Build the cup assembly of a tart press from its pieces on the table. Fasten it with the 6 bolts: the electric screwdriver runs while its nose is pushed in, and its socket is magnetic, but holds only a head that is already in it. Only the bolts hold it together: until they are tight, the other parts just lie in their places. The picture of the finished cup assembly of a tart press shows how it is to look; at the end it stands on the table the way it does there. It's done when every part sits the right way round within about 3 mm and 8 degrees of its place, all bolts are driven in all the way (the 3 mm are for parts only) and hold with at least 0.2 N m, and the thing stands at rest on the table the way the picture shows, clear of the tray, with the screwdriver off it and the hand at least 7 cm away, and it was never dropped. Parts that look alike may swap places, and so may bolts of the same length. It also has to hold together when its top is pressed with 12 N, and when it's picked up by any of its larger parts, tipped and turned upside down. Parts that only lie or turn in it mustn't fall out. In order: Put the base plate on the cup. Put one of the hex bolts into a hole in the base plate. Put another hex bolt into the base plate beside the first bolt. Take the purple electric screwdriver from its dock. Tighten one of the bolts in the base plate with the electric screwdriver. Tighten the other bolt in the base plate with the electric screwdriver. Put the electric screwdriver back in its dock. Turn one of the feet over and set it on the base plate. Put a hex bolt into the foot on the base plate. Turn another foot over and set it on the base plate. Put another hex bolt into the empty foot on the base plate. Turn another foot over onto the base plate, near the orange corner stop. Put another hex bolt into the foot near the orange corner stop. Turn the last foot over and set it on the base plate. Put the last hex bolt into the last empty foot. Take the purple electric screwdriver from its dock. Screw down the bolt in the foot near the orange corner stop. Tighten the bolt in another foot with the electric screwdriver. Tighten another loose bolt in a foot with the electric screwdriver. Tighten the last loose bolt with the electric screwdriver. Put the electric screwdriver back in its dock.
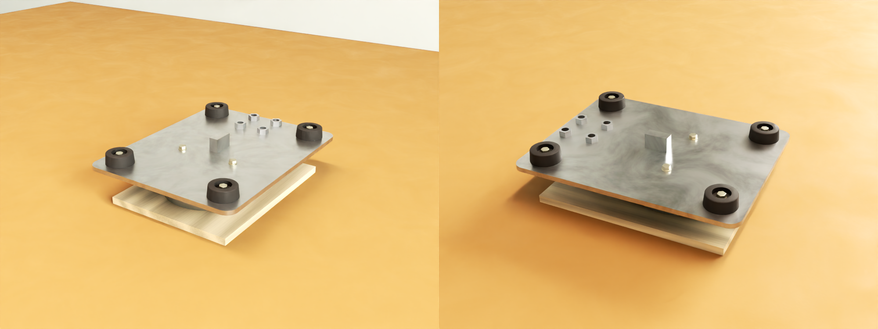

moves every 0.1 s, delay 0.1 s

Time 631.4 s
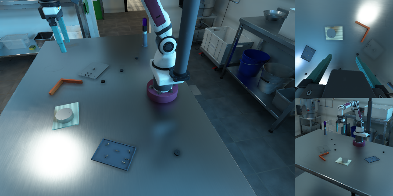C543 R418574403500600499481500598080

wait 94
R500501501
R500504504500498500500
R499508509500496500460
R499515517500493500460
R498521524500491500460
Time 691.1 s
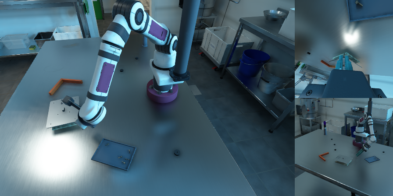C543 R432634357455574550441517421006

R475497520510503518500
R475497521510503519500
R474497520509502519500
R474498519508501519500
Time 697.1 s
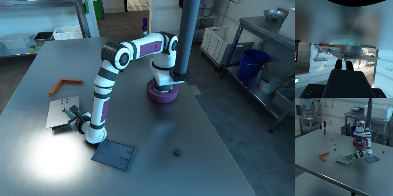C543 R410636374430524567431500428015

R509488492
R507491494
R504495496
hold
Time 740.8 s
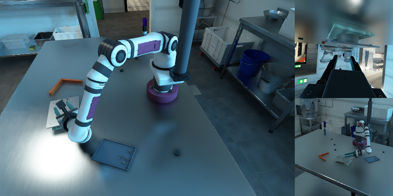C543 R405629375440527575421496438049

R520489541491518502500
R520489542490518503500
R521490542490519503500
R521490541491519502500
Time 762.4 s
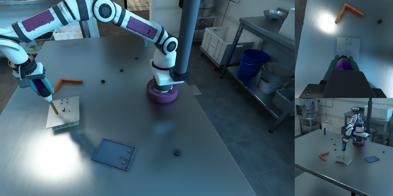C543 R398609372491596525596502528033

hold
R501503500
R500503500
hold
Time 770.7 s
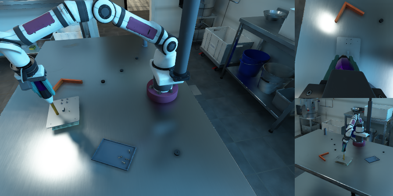C543 R398611372491596525596502528033

R500495500
R500492500
R500490500
R501492501
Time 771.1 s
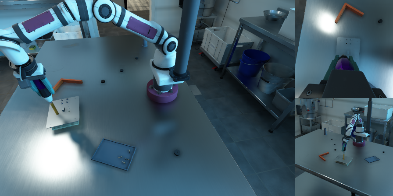C543 R398609372491596525596502528033

R504493502
R509492504
R513491507
R517492511
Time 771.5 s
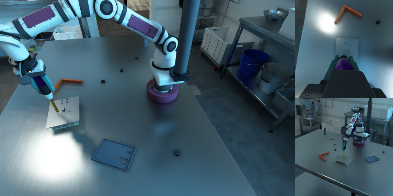C543 R400607373491596525596502528033

R518495513501501499500
R517498512
R513501509501500500500
R508502505
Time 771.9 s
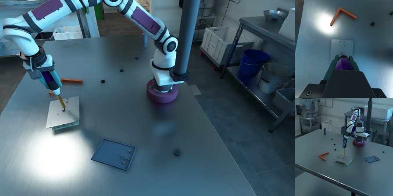C543 R407605378491596525596502528033

R504502501
hold
hold
hold
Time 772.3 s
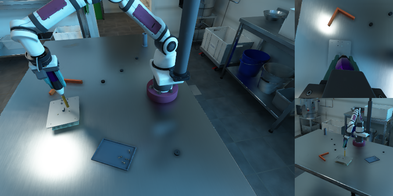C543 R409606379491596526596502528033

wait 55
R500499499
R501500497
R503502495
R504503493
R504503493
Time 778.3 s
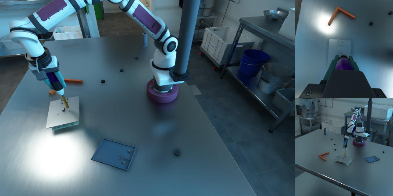C543 R409606378491596526596502528033

R503503495
hold
R500500499
hold
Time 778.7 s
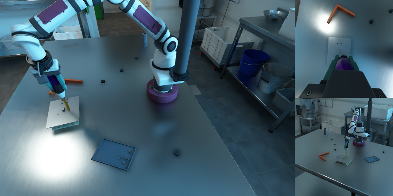C543 R410608376491596526596502528033

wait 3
R500500500
R500502500
R500503500
R500502500
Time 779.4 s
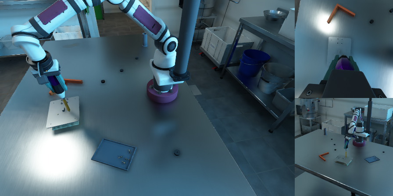C543 R410608376491596526596502528033

R500502500
R501502500
R501503500
R501503500
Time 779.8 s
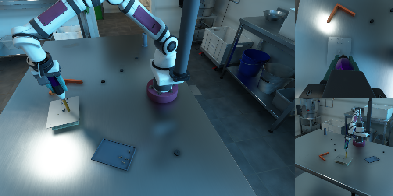C543 R410609376491596526596502528033

R501504500
hold
hold
R500503501
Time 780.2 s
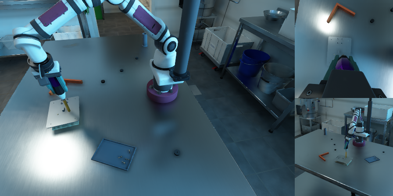C543 R410610376490596526596502528033

hold
R500503501
hold
R501504500
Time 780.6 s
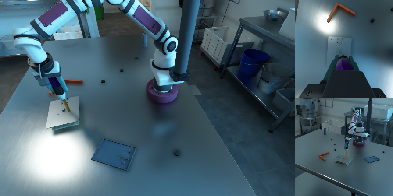C543 R410610376491596525596502528033

hold
hold
hold
R500503501
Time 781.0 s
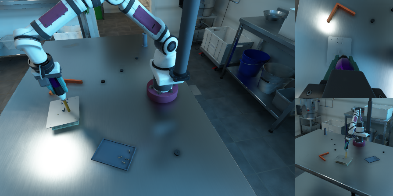C543 R410610376490596526596502528033

hold
R500504501
hold
hold
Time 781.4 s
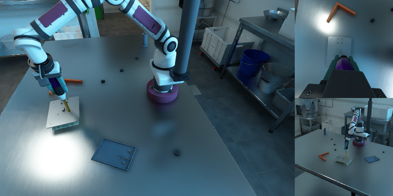C543 R410611376491596526596502528033

hold
hold
hold
hold
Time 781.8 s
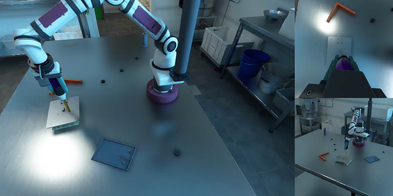C543 R410611376491596525596502528033

hold
hold
R501503500
R501504500
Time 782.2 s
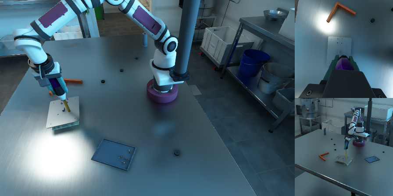C543 R410611376491596525596502528033

hold
hold
R500504501
hold
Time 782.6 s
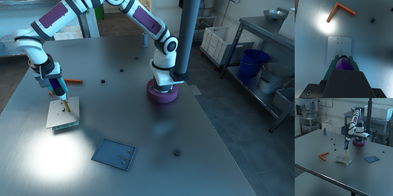C543 R410611376490596526596502528033

hold
hold
R501504500
hold
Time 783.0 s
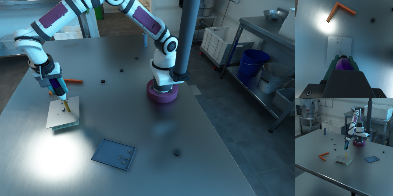C543 R410611376491596526596502528033

hold
R500504501
hold
hold
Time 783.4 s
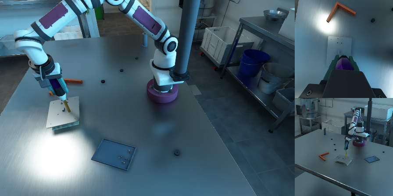C543 R410611376490596526596502528033

hold
hold
R501504500
hold
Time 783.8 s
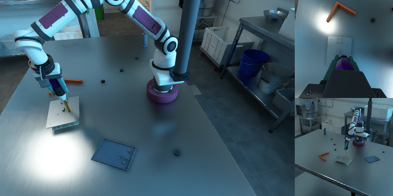C543 R410611376490596526596502528033

hold
R500504501
hold
hold
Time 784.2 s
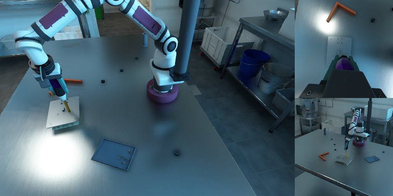C543 R410612376490596526596502528033

hold
hold
R501504500
hold
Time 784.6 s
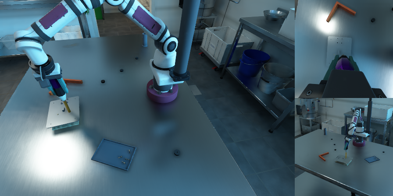C543 R410612376490596526596502528033

R500504501
R500504501
hold
hold
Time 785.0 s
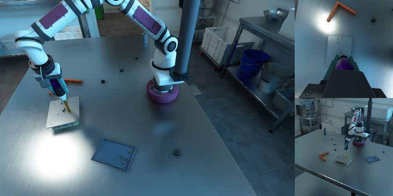C543 R410612376490596525596502529033

hold
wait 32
R501503501
R501501501
R501498501
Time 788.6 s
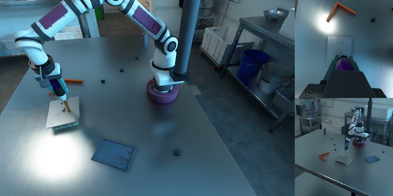C543 R410612376490596525596502528033

R500496500
R500495500
R500492501
R500490502
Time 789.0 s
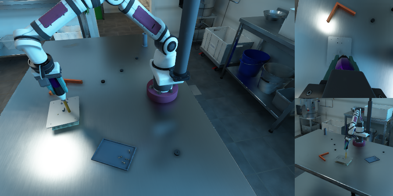C543 R410610376491596526596502528033

R501492502
R503493506500500499500
R507492513
R511490523499501499500
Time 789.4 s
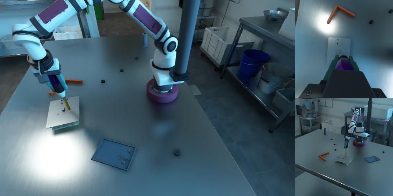C543 R411607377491596526596501528033

R515490534499501498500
R518492542499501498500
R520493547499501498500
R522494549499501498500
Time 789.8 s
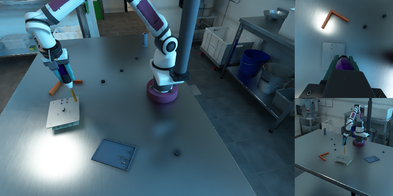C543 R416604390493597524596501527033

R524494549498501497500
R524495549
R523495550499501498500
R522495551
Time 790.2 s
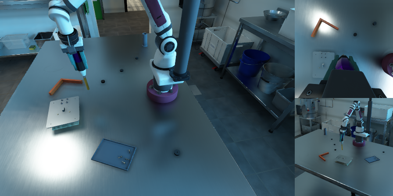C543 R426602410495598520596499527033

R522495551499501499500
R522495551
R522494550500500499500
R522494550500500499500
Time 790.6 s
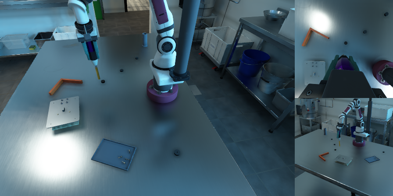C543 R435601431496598518597499526033

R523493551
R523493551500500500500
R523494549500501500500
R522495550500501500500
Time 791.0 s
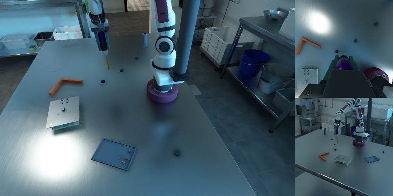C543 R444599451496599516597500526033

R522495551
R522495551501500500500
R522495550501500501500
R521494551
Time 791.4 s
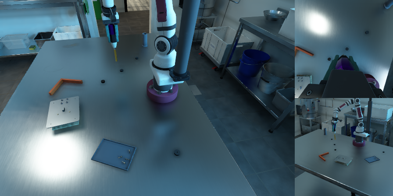C543 R453597472495599514597501525033

R521494551
R521494551502500500500
R521495551502499501500
R522495551502500501500
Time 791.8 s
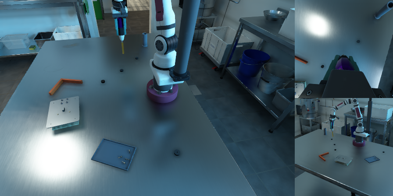C543 R461595492494599514597502526033

R522494553503500501500
R522493554
R522494553503500500500
R522494552503500500500
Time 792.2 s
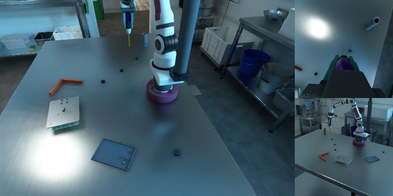C543 R470593513492599515596504526033

R522494551504500500500
R522495551504500501500
R522496551504499500500
R522496550504499500500
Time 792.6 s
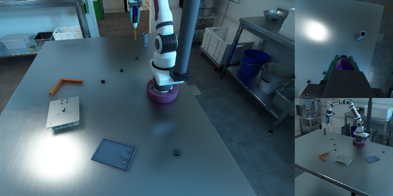C543 R479591534491598518596504527033

R522495551504500500500
R522495550504500500500
R521497548504500499500
R518501543504500499500
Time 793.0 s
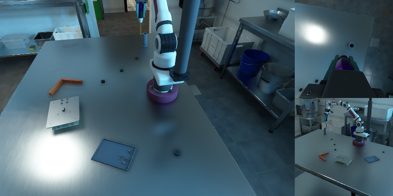C543 R488589554491597521596503527033

R513506532504500500500
R509511521503500500500
R504515511
R501517505
